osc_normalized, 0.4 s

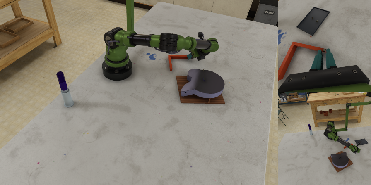R 339 294 27, -50 43 -75, 65 76 0, 15. Camera 542 -841 811, -31 64 -70, 90 44 1

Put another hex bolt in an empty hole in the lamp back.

[0.003, 0.000, 0.014, -0.097, -0.105, 0.000, 0.68]
